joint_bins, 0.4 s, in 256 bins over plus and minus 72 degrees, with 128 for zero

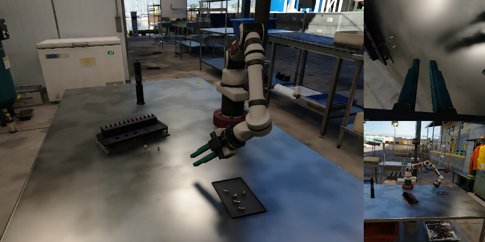R joints -70 61 80 -69 86 56, 287 317 50, 51 -54 -67, -8 75 -66, 17. Camera 518 965 480, -25 -88 -40, -96 29 -2

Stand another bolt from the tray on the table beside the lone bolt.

127 131 116 134 134 145 53
